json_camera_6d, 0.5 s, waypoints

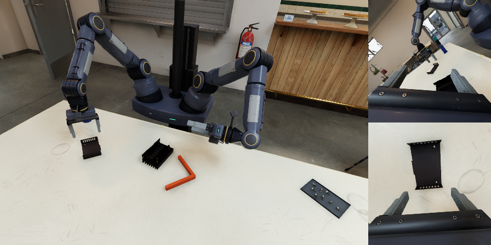R -450 44 930, -5 82 57, -89 22 -39, 96. L 34 15 803, -94 -23 24, 19 21 96, 98. Base. Camera 1420, 6 -82 -57
{"right": {"position": [-0.450, 0.044, 0.930], "rotation": [0.447, 0.533, -0.718, -0.893, 0.218, -0.393], "gripper": 0.096}, "left": {"position": [0.034, 0.015, 0.803], "rotation": [0.272, -0.950, 0.151, 0.190, 0.207, 0.960], "gripper": 0.098}, "base": [0.000, 0.000, 0.000]}

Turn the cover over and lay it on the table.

{"right": {"position": [-0.452, 0.085, 0.961], "rotation": [0.450, 0.531, -0.718, -0.891, 0.218, -0.397], "gripper": 0.096}, "left": {"position": [0.034, 0.015, 0.803], "rotation": [0.272, -0.950, 0.151, 0.190, 0.207, 0.960], "gripper": 0.098}, "base": [0.000, 0.000, 0.000]}
